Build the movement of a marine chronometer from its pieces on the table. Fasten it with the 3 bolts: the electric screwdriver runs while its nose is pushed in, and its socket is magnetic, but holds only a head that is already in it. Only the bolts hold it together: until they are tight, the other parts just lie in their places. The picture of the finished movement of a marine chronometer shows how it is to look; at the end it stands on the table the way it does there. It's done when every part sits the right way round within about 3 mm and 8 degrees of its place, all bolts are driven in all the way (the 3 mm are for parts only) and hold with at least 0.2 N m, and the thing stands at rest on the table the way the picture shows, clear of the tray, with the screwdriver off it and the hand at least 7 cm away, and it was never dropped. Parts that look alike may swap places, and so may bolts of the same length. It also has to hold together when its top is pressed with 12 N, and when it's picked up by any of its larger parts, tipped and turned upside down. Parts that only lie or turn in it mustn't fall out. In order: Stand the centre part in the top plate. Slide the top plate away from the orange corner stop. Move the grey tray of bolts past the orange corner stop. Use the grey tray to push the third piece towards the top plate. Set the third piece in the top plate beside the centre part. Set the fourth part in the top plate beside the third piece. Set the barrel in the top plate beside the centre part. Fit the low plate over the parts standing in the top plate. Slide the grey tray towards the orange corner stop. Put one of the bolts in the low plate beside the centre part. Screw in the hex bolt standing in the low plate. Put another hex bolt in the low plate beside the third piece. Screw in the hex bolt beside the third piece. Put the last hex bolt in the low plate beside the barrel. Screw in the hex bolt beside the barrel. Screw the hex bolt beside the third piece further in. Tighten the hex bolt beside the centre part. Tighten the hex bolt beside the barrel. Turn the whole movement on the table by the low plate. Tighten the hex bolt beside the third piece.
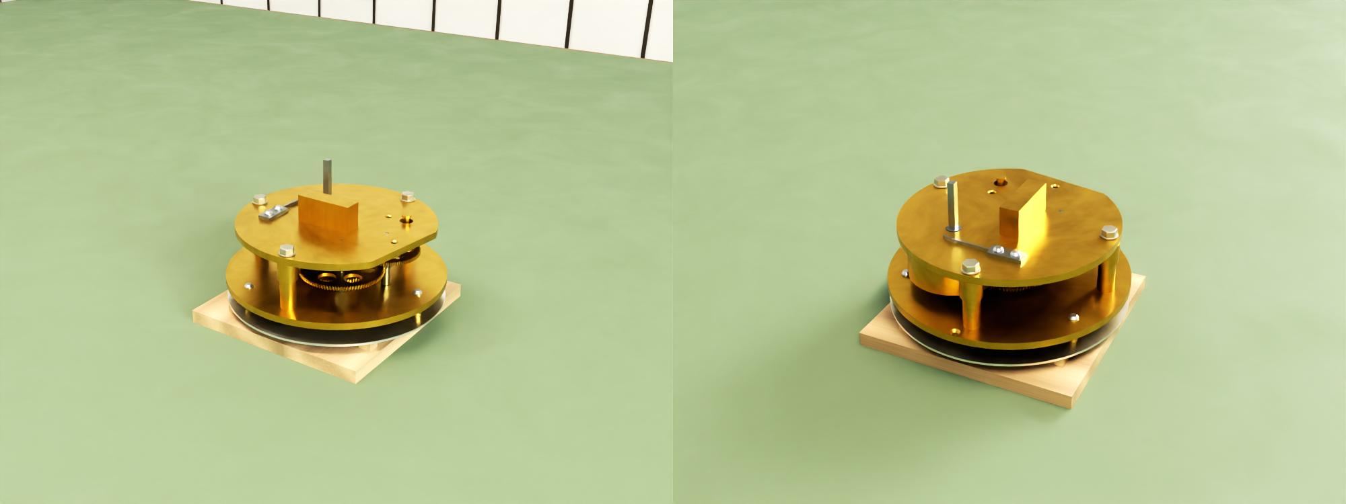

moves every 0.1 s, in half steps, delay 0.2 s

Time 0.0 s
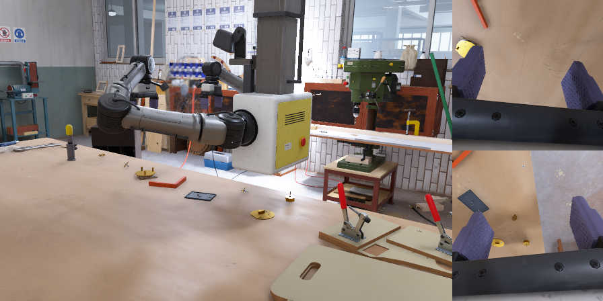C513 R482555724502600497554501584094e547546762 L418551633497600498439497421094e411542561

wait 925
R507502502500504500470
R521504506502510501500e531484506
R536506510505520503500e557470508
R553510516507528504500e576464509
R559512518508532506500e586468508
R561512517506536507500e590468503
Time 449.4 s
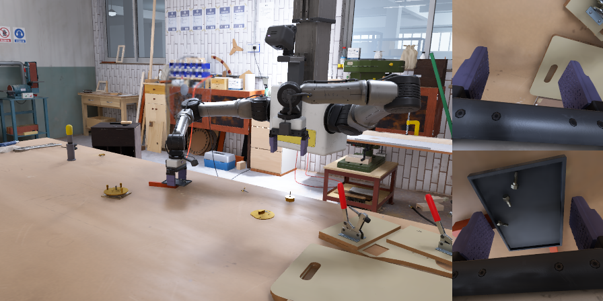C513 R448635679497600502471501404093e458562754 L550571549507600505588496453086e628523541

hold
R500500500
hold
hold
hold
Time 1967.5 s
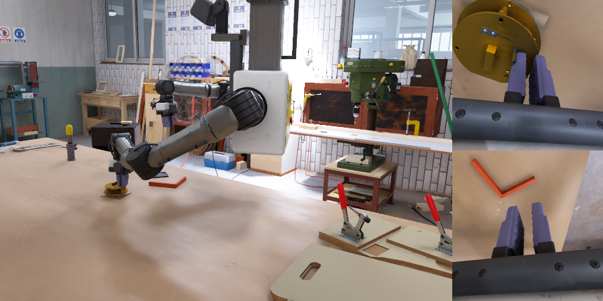C513 R431577711510599493547501588014e502539752 L396628641503600498598497479009e433583571

hold
L502500499500510500500e496492495
L504500499500530500500
L507500495500556500500
L509500495500580500500
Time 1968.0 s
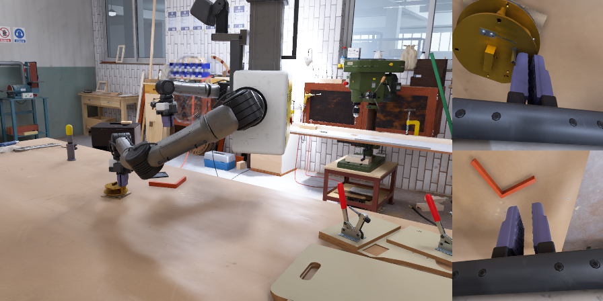C513 R431577711510599493547501588014e502539752 L396628641502600498597497474005e432583571

L510500492500596500500
L509500490500602500500e486484479
L508500487500604500500
L506500487500604500500
L504500486498604501500
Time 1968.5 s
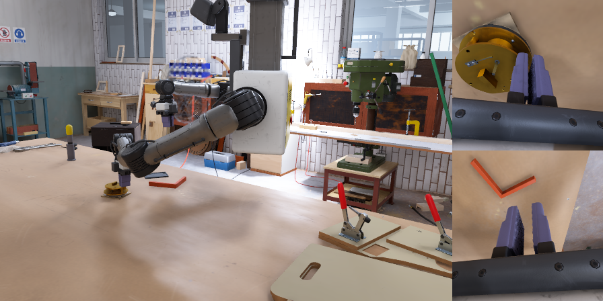C513 R431577711510599493547501588014e502539752 L396628639500600497549497413005e430580567

L501500485498604501500e488478485
L497500486500602500500
L495500487500602500500
L494500489500604500500
L490500491498604501500
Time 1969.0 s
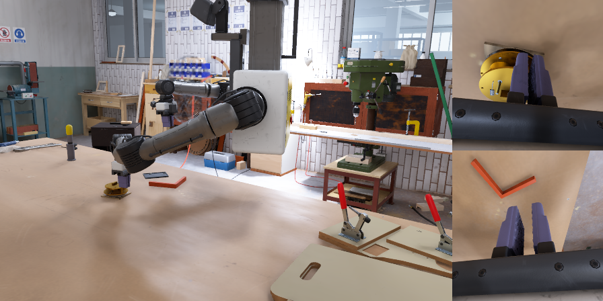C513 R431577711510599493547501588014e502538752 L394628637497600498457497410005e427575562

L489500493500604500500e490476497
L488500496500602500500
L489500498500602500500
L487500500501604502500
L486500503501604502500
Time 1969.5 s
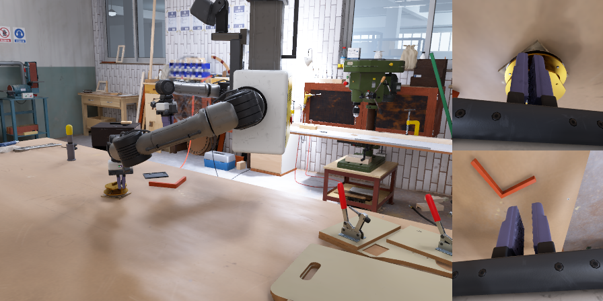C513 R431577711510599493547501588014e502538752 L392628638497600501402497482005e425570561

L489500504500604500500
L489500506500604500500e494482513
L490500508500604500500
L493500509501594502500
L494500508501576502500
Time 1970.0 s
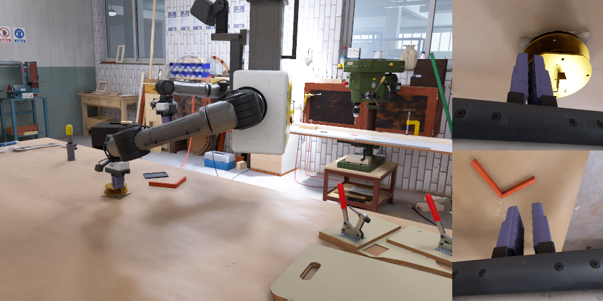C513 R431577711510599493547501588014e502539752 L391628640499600503428497570005e424567563

L498500505500550500514
L499500503500522500505
hold
L500500500500500500500
hold
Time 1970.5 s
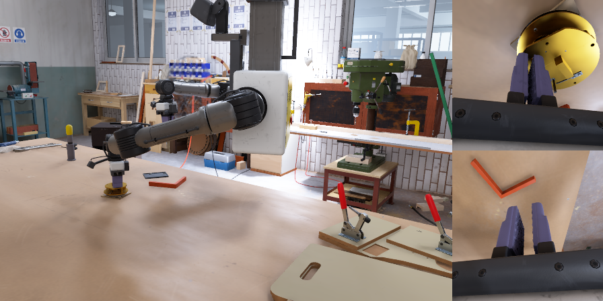C513 R431577711510599493547501588014e502539752 L391628641500600503469497595005e424565566

hold
L500498500
L500496500
L500494500500500500507
hold
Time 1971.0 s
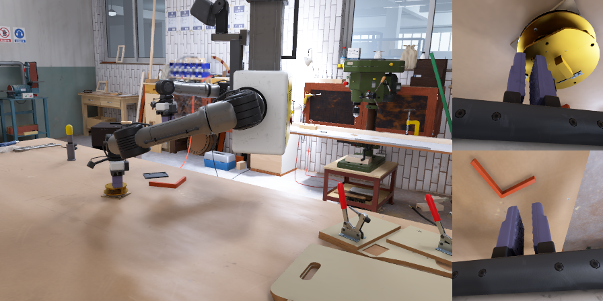C513 R431577711510599493547501588014e502539752 L391628641500600503469497595010e424565566

hold
hold
hold
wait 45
L500500500500490500497
L501500497500470500500
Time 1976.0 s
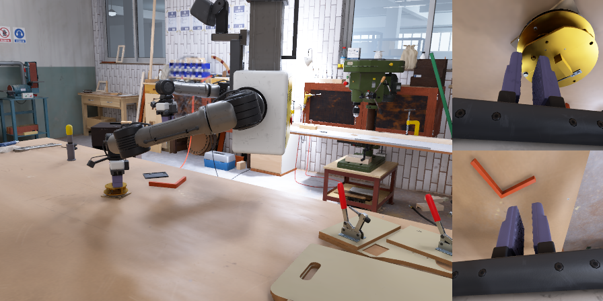C513 R431577711510599493547501588014e502539752 L391628641500600503469497595017e424565566

L504500494500444500500
L507500489500416500500e498504484
L509500488500400500497
L510500492500394500497
L511500496500392500497
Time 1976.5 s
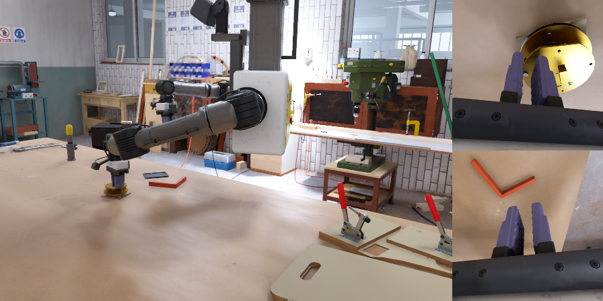C513 R431577711510599493547501588014e502539752 L391628640499600503428497570012e424566564

L512500498500392500500e503510490
L513500500500394500500
L513500502500392500500
L514500504500392500500
L513500506500392500500
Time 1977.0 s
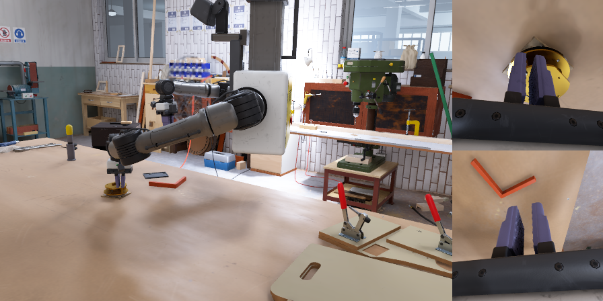C513 R431577711510599493547502588014e502539752 L392627638496600501402496479008e424569561

L510500509500392500500e507514508
L507500513500394500500
L505500513500392500500
L505502513500392500500
L503500514500404500500
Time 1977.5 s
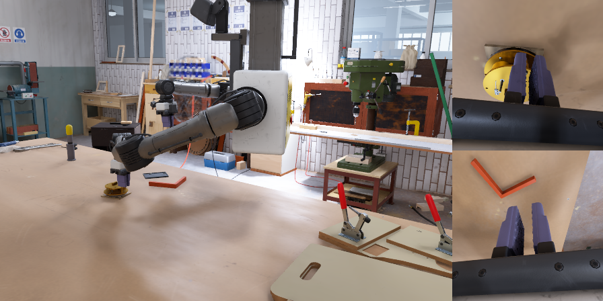C513 R431577711510599493547501588014e502539752 L394627637497600497464497407008e426574562

L501500510500424500500e507508513
L500500506500450500500
L498502501500476500500
L500504500
L500504500
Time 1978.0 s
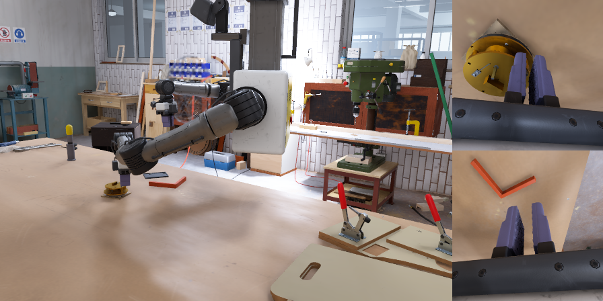C513 R431577711510599493547501588014e502538752 L396627639499600496531497405008e429578566

L500504500
L500502500
L500500500500500500497
L500500500
hold
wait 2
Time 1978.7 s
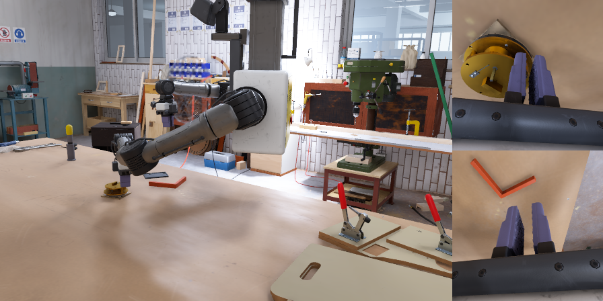C513 R431577711510599493547501588014e502538752 L396628639500600496532497405008e429578566

hold
L499500498500510500500
L501500496500532500500
L499500492500558500507
L499500490500584500500
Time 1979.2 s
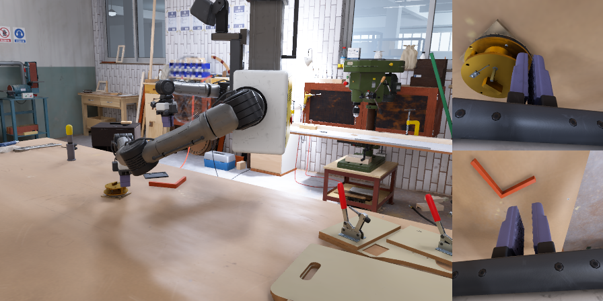C513 R431577711510599493547501588014e502538752 L396628639499600496530497405005e429578566

L498500488500602500500e488480483
L495500487501610502500
L492500488500610500500
L490500491500610500500
L488500491500610500500
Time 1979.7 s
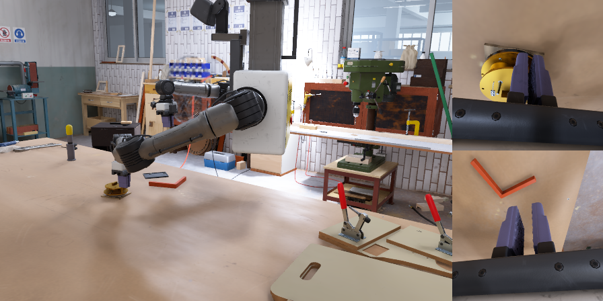C513 R431577711510599493547501588014e502539752 L395628637497600498455497411005e426575562

L487500494501610502500e490476497
L488500496500610500500
L487500500500610500500
L487500505500610500500
L487500507501608502500
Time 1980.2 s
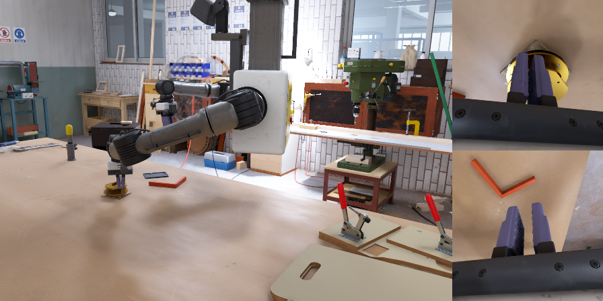C513 R431577711510599493547501588014e502538752 L392628638497600501400497491005e424569561

L490500508501598502500
L492500507500578500500e496486512
L496500506500552500515
L499500503500526500505
hold
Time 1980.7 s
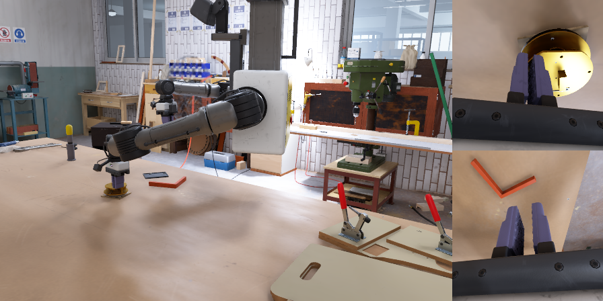C513 R431577711510599493547501588014e502539752 L391628640499600503431497573005e424566564

hold
L500498500
L500496500
L500494500500500500507
hold
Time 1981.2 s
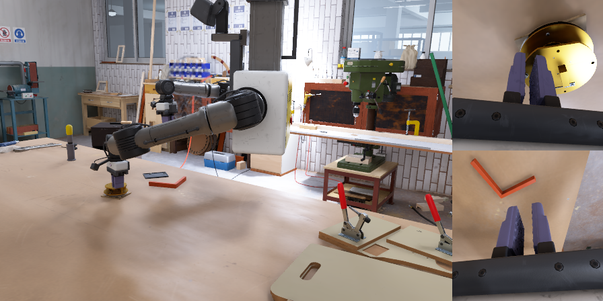C513 R431577711510599493547501588014e502539752 L391628641499600503440497580010e423566565

hold
hold
hold
hold
hold
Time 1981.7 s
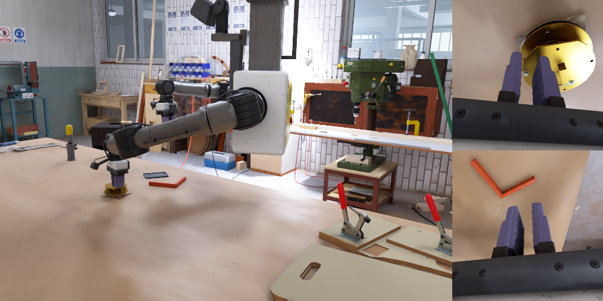C513 R431577711510599493547501588014e502539752 L391628641499600503440497580017e423565564

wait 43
L499500498500494500497
L501500497500476500500
L502500495500452500500
L508502493501424502497
L511502494501402502500
L514500497500394500500e503510490
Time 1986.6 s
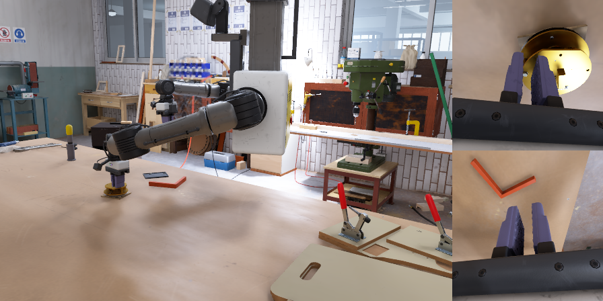C513 R431577711510599493547501588014e502539752 L391628640498600503422497563011e423566564

L512498498499394498500
L513498500500392500500
L514502504500392500500
L515502505500392500503e507514502
L512500509500392500500
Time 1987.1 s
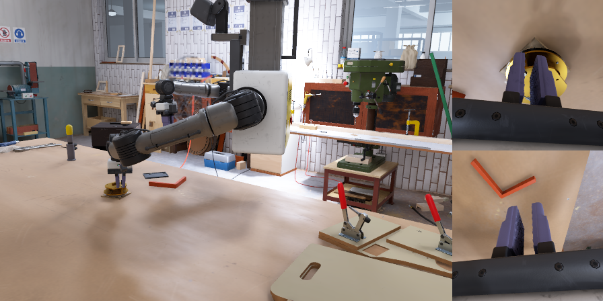C513 R431577711510599493547501588014e502539752 L392627638496600500404496471011e424570561

L508498510500392500500
L508500512500392500500
L507500513500392500497e508516512
L503500514500392500500
L496500514500394500500
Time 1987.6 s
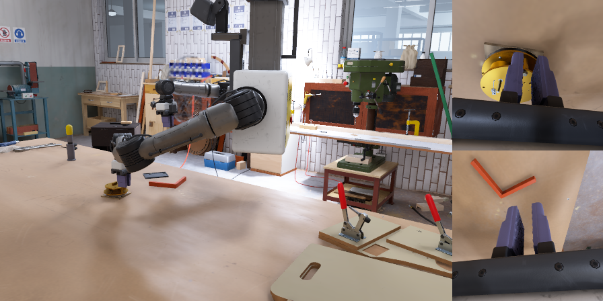C513 R431577711510599493547501588014e502538752 L395627637497600497471496404014e427575563

L496500514500398500500
L497500510500416500500e507510513
L498502505500442500500
L497502503501470502500
hold
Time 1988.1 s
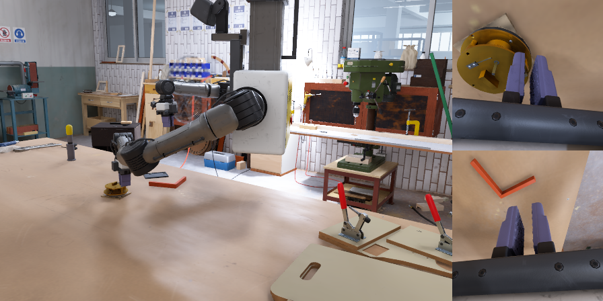C513 R432577712510599493547501588014e502539752 L396628639501600496555496417011e429579567

L500504500500500500503
hold
L500502500500500500500
L500500500500500500497
L500500500500500500497
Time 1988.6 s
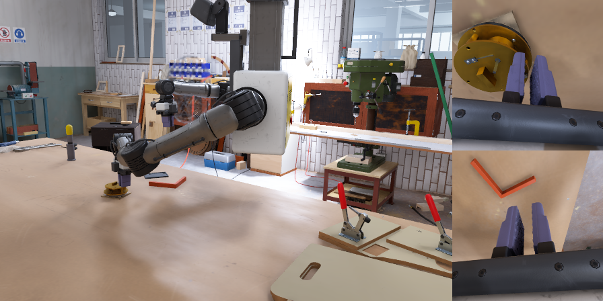C513 R431577711510599493547501588014e502539752 L396628639501600496561497421012e430579568

hold
L500500500
hold
L500500500500500500497
L500500500500500500497
hold
